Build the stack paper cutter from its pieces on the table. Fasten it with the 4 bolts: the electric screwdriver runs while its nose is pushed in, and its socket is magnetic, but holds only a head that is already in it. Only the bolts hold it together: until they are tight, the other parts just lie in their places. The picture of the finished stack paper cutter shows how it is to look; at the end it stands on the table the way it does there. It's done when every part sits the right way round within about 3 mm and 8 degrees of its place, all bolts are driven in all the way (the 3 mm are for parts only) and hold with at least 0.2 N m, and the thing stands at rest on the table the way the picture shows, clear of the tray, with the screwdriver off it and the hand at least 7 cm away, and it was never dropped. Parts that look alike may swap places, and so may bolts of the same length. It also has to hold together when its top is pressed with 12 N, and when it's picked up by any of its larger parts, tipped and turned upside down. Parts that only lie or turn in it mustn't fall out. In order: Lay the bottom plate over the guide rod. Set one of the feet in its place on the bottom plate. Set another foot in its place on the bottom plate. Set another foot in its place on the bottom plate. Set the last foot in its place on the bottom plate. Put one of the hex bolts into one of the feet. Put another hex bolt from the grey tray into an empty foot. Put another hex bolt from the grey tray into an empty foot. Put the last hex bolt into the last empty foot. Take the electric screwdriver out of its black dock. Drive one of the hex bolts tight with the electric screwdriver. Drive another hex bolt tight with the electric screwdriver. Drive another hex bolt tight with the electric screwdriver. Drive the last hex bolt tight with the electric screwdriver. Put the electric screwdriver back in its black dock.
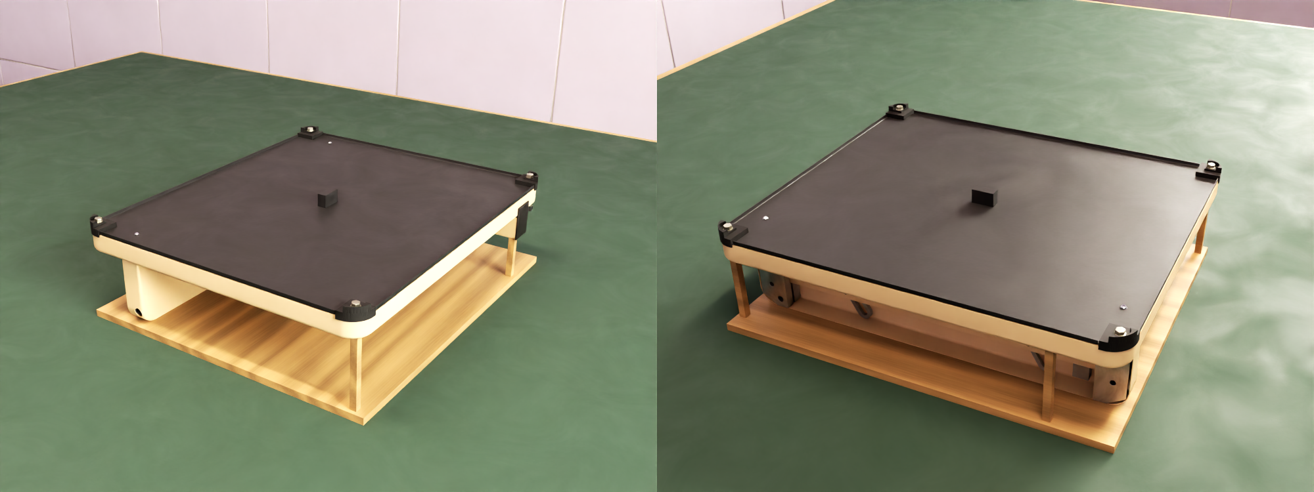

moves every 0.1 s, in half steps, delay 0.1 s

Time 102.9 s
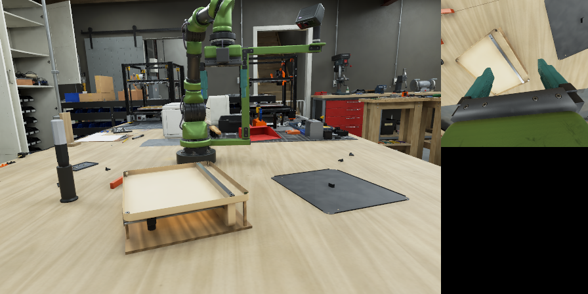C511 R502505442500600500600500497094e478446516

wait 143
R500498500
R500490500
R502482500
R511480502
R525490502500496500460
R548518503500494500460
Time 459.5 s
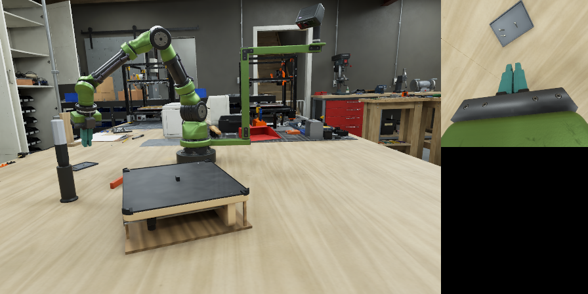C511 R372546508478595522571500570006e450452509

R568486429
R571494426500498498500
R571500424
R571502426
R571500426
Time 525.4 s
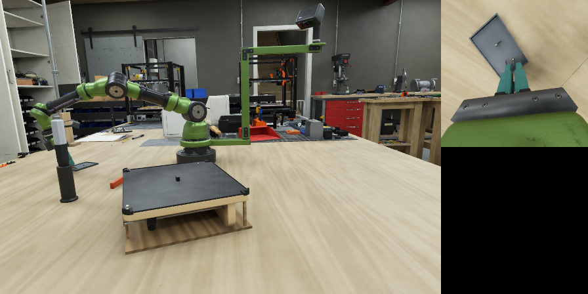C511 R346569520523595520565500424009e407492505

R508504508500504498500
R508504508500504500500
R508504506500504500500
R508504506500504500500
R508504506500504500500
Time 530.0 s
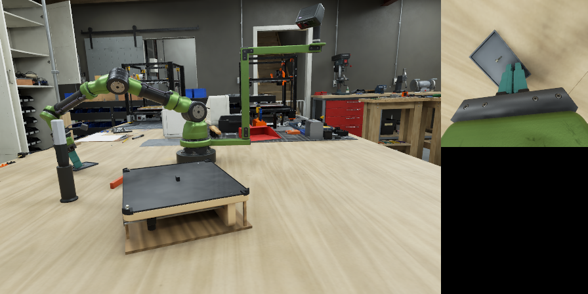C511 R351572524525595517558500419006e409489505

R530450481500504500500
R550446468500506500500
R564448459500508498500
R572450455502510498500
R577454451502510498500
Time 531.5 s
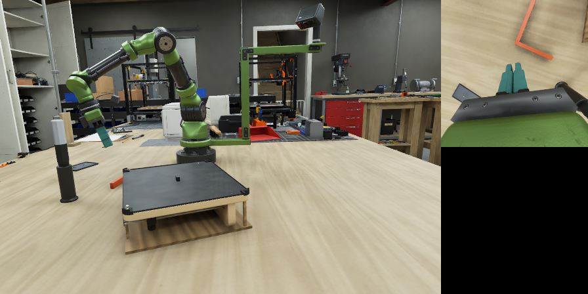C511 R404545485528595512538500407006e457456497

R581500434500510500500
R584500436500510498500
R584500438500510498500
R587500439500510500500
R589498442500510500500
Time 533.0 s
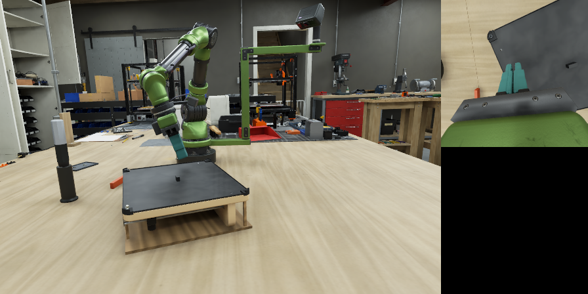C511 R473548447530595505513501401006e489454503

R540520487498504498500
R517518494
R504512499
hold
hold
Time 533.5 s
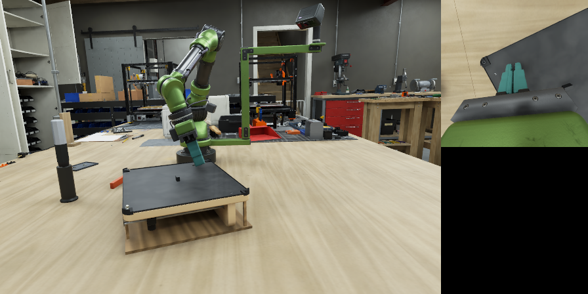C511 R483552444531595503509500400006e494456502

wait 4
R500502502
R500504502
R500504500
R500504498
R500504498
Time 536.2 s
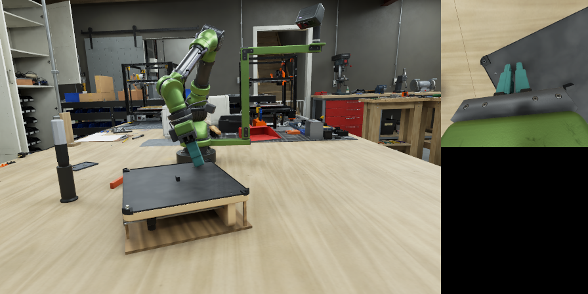C511 R482552445531595503509500400011e494455502

R458488495
R466490495
R481494496
R492498500
hold
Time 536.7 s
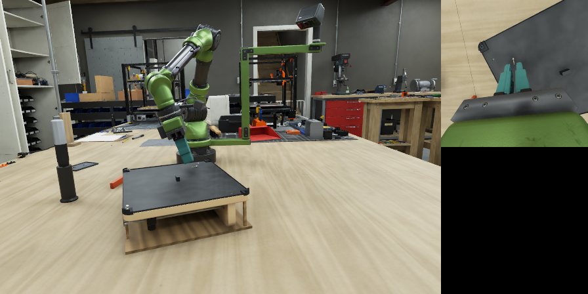C511 R475550444531595503510500400011e491455500

hold
R500500500
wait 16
R500500500500500502500
R504502499500500508500
R506506501499502515500
R508508500498504525500
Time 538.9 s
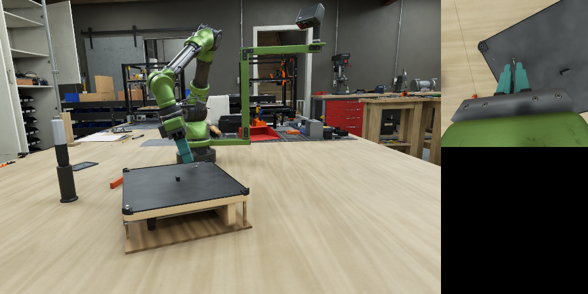C511 R476550444525597503509500400011e493455502

R510508500497504533500
R508506500498502537500
R504504501499502539500e539504526
R502502500497502540500e528502524
R502500498497500540500e525502521
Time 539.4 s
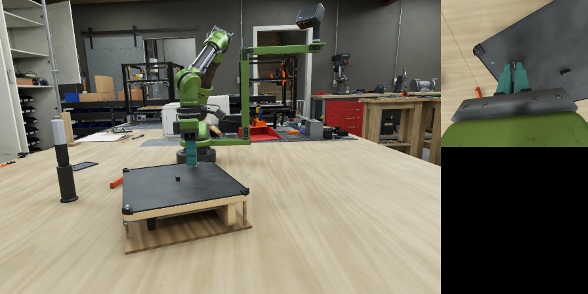C511 R477552444492600500506500400011e503456508

R500500500497500540500e526506517
R500498500498500537500e529510512
R500500502498500537500e527512508
R500500502499500539500e519510504
R502498500497500540500e516510498
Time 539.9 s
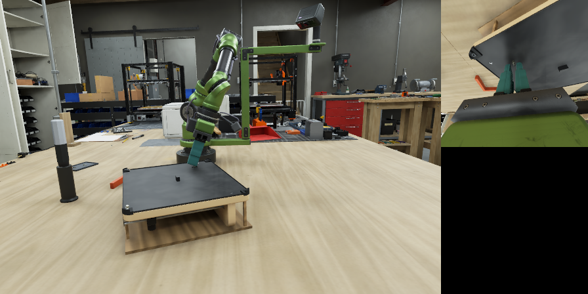C511 R477551444461592498507501400011e509458511

R502498500496500538500e519514494
R502498500496500538500e524520490
R502498500499500539500e528526487
R502498500498500537500e530528487
R500498500497500533500e528528487
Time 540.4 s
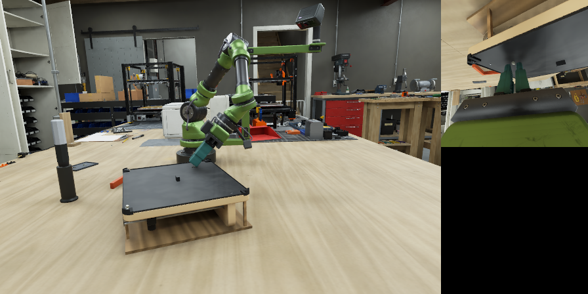C511 R478551444429570496507501400011e516464509

R502500502498500525500
R500500502500500516500e515516493
R500500500500500508500
hold
hold
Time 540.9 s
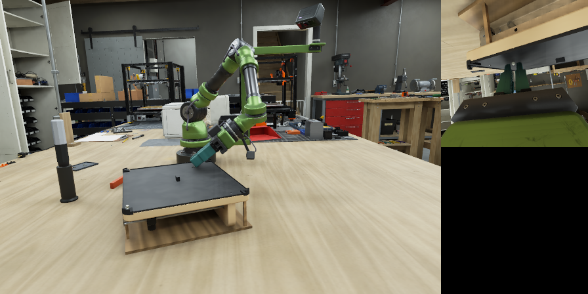C511 R478551444420560495507500400011e519468507

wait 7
Re495498495
R500502500
R500502500e490496492
R502504500
R500504500e490496490
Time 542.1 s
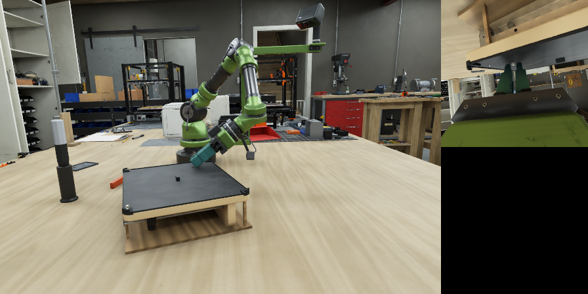C511 R478551444420560495507500400011e518467506

R500504500
R500504500e490496492
R502506500
R500500500
R500500502
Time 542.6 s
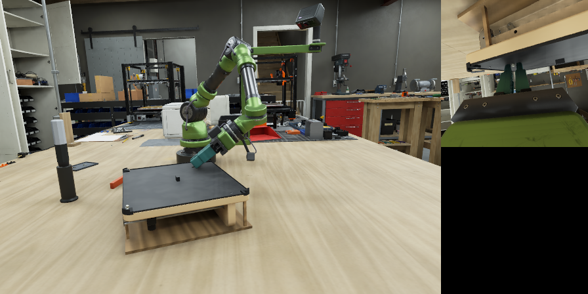C511 R478552444420560495506500400011e516466505

hold
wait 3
R500500500500500500489
hold
hold
hold
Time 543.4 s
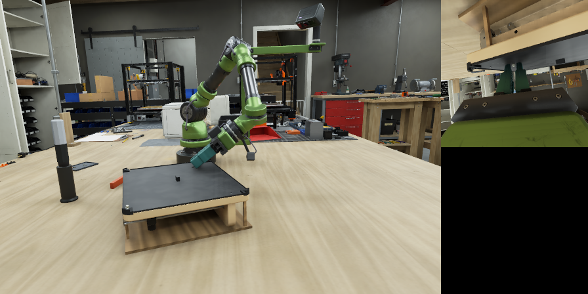C511 R478552444420560495507500400011e516466505

hold
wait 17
R500496500
R500488500
R503476497501502496500
R506462490502504489500e461472501
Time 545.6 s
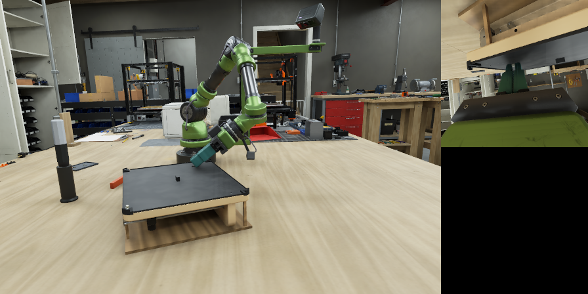C511 R478550444420560495506500400006e515465506

R512452479500510475500e439464492
R522448462499516459500
R533452447498520445500
R541464435496522439500
R545478426494522438500
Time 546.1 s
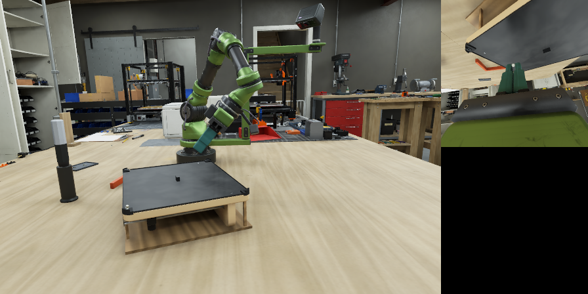C511 R483539436440580503496500400006e502458503

R551496417491522436500
R551504410488522437500
R551508408486524438500
R549516409482524439500
R545530412480522439500
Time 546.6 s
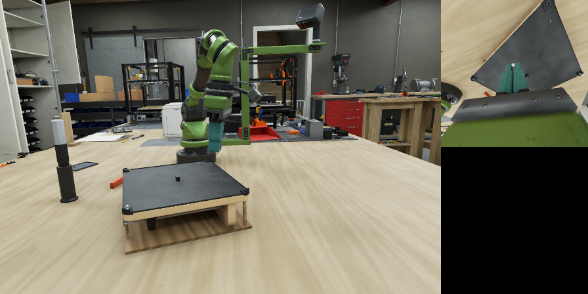C511 R497537412499600501473501404006e490465487

R541542419479522443500
R537548428478520448500
R527548447483516461500
R513538475489510480500
R505526493496506493500
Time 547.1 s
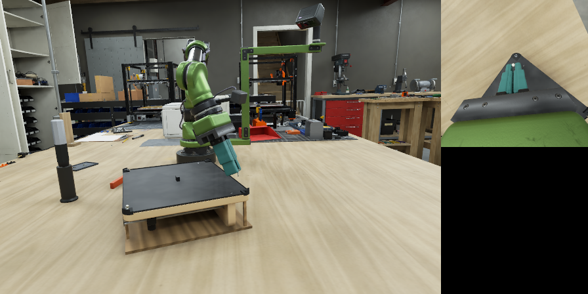C511 R506547394540590482458501409006e482471479

R502514500500502498500
hold
hold
hold
hold
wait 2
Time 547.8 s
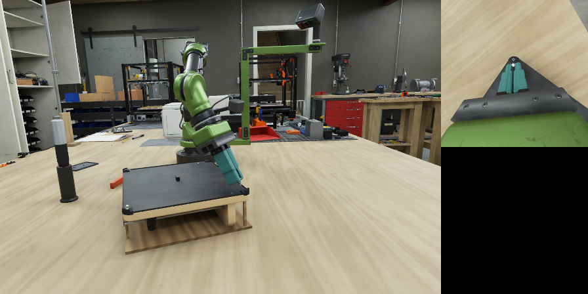C511 R507549394541589480456500410006e481471479

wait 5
R502500500
R509504496
R517508492
R517508492
hold
R502502498
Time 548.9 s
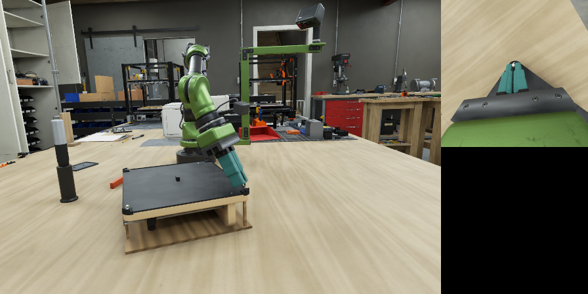C511 R510551393541589480456500410006e483473477

hold
hold
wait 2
R500508500
R500512500
R500510500
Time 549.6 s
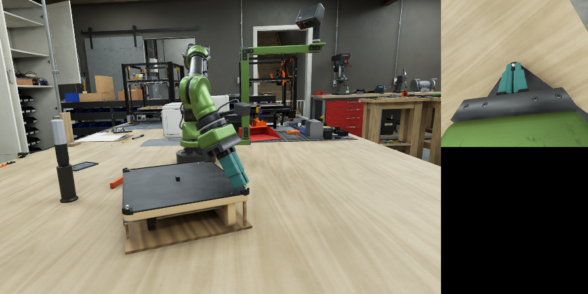C511 R510551393541589480456500410006e483474477

hold
hold
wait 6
R500500500500500500514
R500500500500500500508
hold
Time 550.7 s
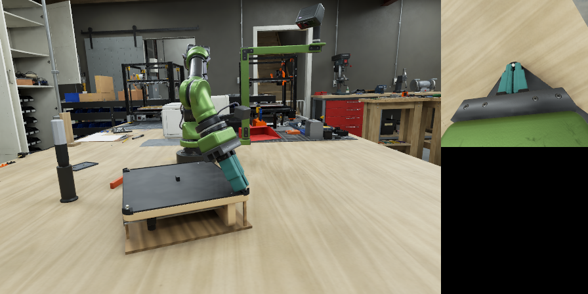C511 R510552393541589480456500410006e483474477

hold
hold
hold
hold
hold
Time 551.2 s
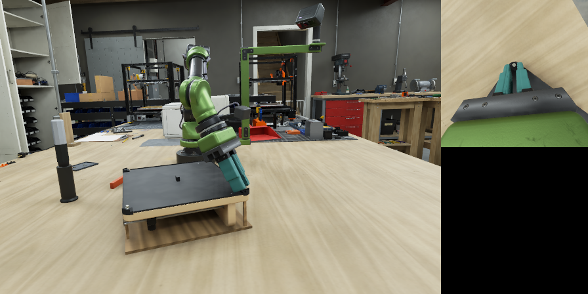C511 R510552393541589480456500410014e483474477

hold
hold
hold
hold
hold
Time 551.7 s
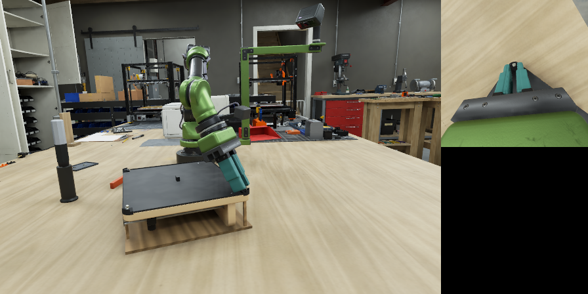C511 R510552393541589480456500410014e483474477

hold
hold
hold
hold
hold
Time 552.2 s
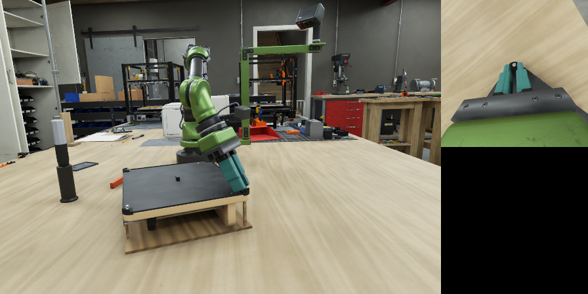C511 R510552393541589480456500410014e483474477

hold
hold
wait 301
R500496500
R500486500
R495476503500504500500
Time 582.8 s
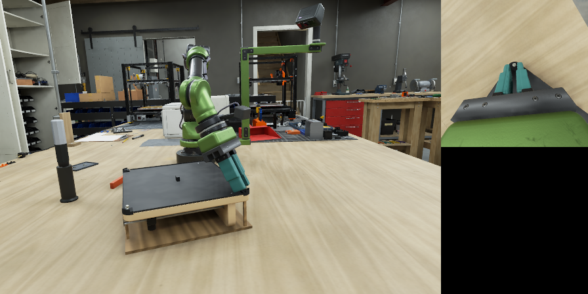C511 R510552393541589480456500410014e483474477

R484470512500510502500
R465472527501520504497
R441482546503532505507
R426492562506540507500
R420498570508542508500
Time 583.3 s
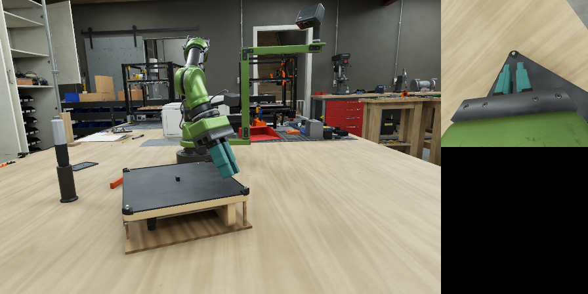C511 R500546400535590474441500420014e482462488

R418498572508544508514
R416496571510546508500
R416496571510546508487
R416496573512544506500
R418498572512544506500
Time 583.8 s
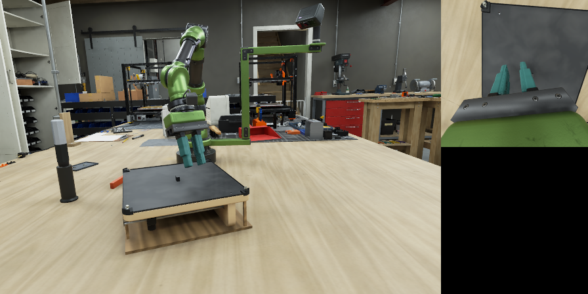C511 R478545419517594470413500450025e481452504

R416498571512544506500
R414498571511546504500
R410498574511546504500
R410498574511544504500
R412500572513544501500
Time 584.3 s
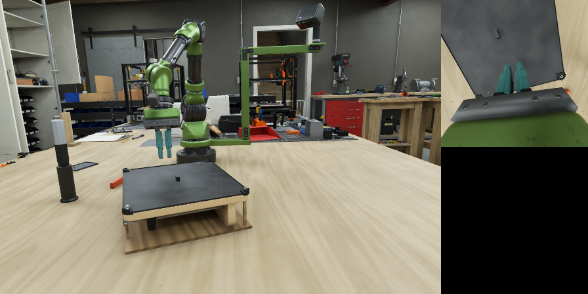C511 R456544438503597475401500489012e477447515

R413502569512546499500
R416502571512546499500
R418502572512544499500
R419500574512544497500
R421500574510544498500
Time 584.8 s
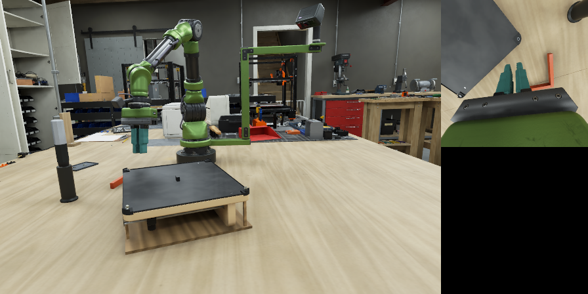C511 R433544457496599486405500530012e473445519

R421500576509544496500
R423500577509544496500
R426498579509546496500
R428498578509546494500
R426500579508544492500
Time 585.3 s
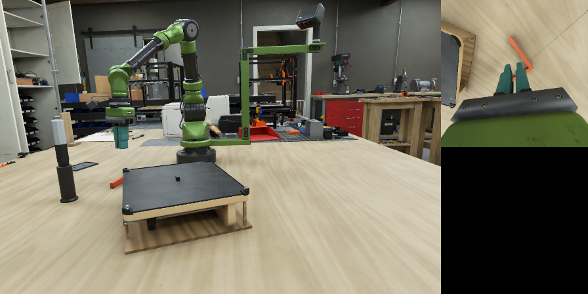C511 R413544477497600496425500566012e469446516

R424504579508544492500
R423508577506544492500
R425512575506544492500
R426514572506544490500
R428520570504544491500
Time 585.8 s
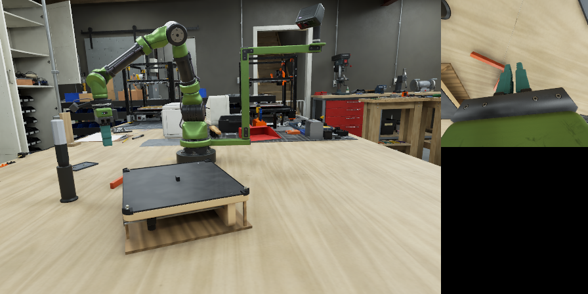C511 R394546496504600502454500589012e460451506

R430526570504544491500
R430530570502544491500
R431530567502544491500
R433530567500544492500
R433532565500544492500
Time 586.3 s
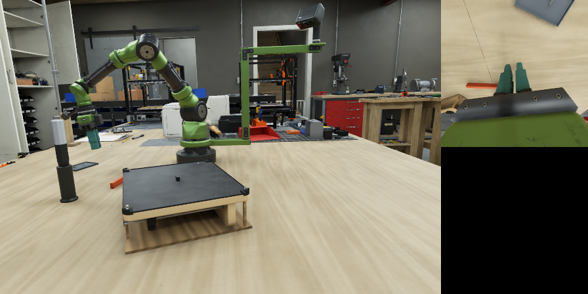C511 R374553516515599500498500600012e432467499

R430534563500544490500
R428536564498544490500
R441540555499538494500e424570534
R459544536499526496500e448566514
R477540518500514498500
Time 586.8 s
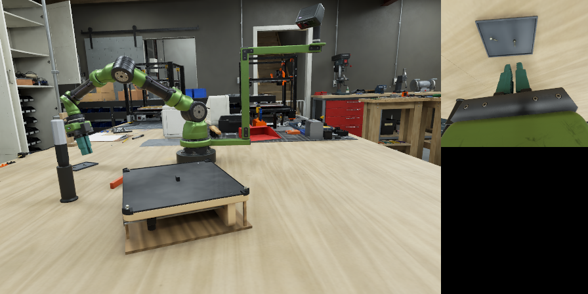C511 R358562531522597493532500595012e413481505

R489532507e484534493
R496518501
R500508500
hold
hold
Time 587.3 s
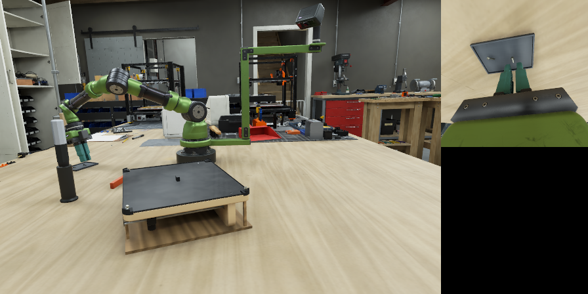C511 R355569533523597491538500592012e408489505

hold
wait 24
R500502500
R498504498498500498500
R496506499497500497500e490516502
R496508501499500494500
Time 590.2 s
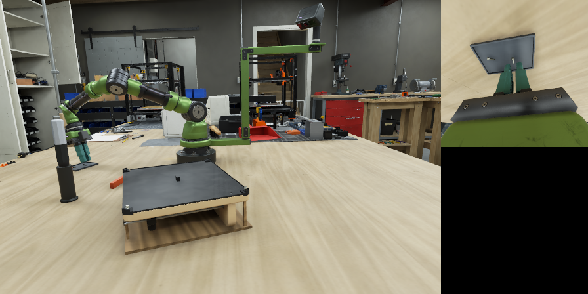C511 R354569533523597490538500592012e408490505

R498510500499500494500e488522503
R498510502497502495500
R498510502497502497500e490522502
R498508500499500496500
R500506498e495518495
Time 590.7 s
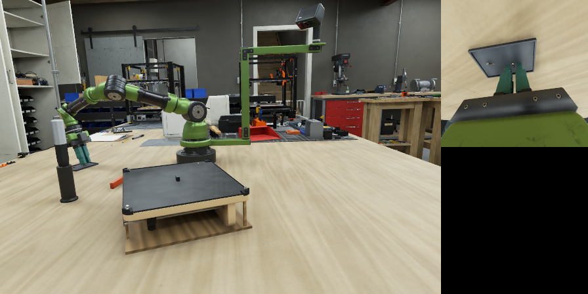C511 R354572533528595489539500592012e405496506

R500506500
R500506500
R500504500
R500506500
R500508498
R500500500
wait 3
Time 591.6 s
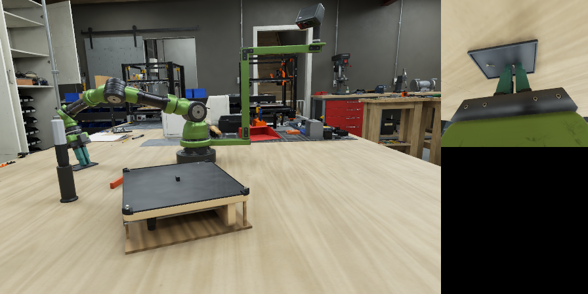C511 R354573533528595489539500592012e404498506

hold
hold
R500500500500500500488
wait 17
R500492498
R502484498
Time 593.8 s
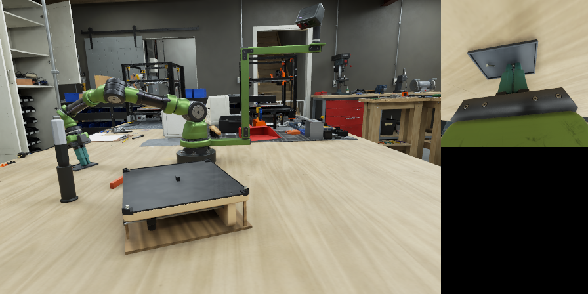C511 R354573533528595489539500592006e405497506

R507470494498494500500
R514460491500484500500
R530456479500466500500
R544456467500450498500
R554456459500440498500
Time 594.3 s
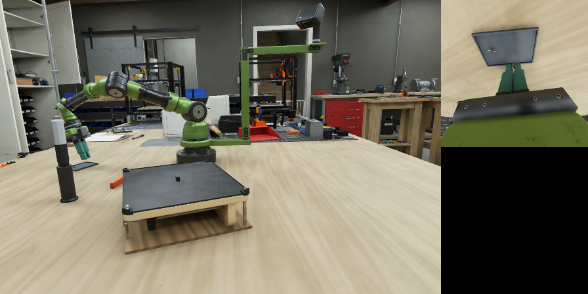C511 R358564530529595493522500598006e411488501

R556456456502436500500
R557456454502434500500
R555458454500434498500
R555462454500436498500
R557466452500436498500
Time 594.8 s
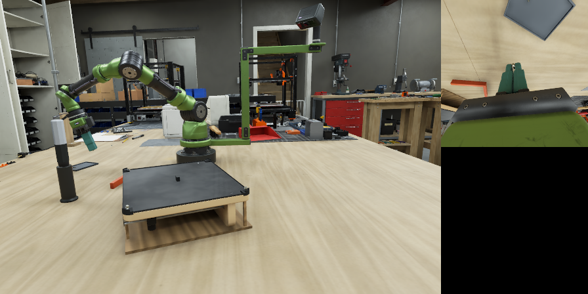C511 R373552518528595511464500593006e431473492

R556470450502436500500
R551476447502436500500
R551482445500436498500
R550488441500436498500
R552494439500436500500
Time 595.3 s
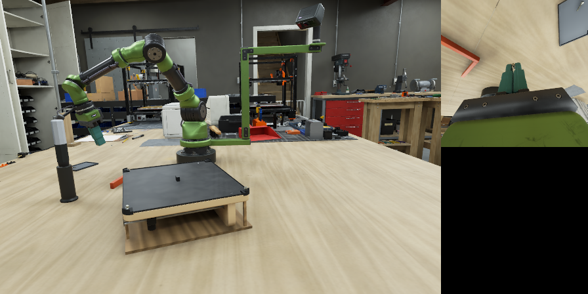C511 R387546504517595525418500557006e452461492

R554498438500436500500
R554500438500436498500
R552500439500436498500
R554500440500436500500
R558500441500436500500
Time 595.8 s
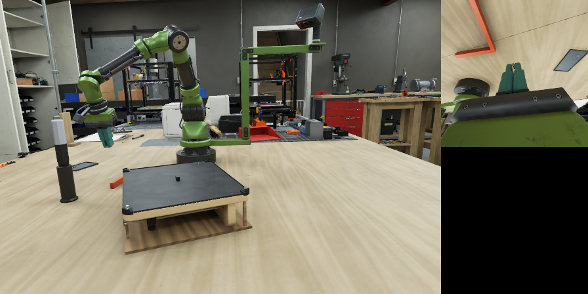C511 R401545488500595530400500500006e468455497

R558500441500436500500
R558498441500436500500
R560500441500436498500
R564502440500436498500
R565500442500438500500
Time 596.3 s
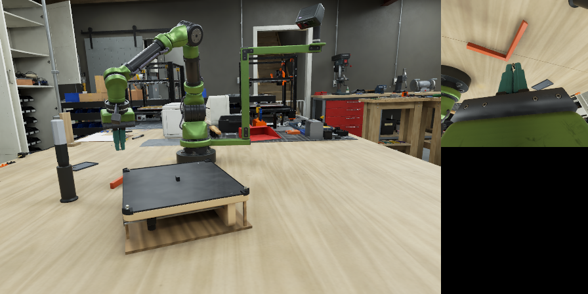C511 R416545474484595526414500449006e475451504

R565498444500436500500
R565502444500436500500
R567506444500436500500
R567508444500436498500
R569508445500436498500
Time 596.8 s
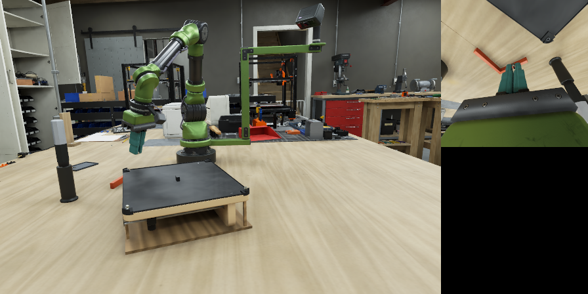C511 R435546457471595512463500407006e481449510

R569510445500436500500
R569510445500436500500
R569510445500436500500
R569510445498438498500
R558514456498450498500
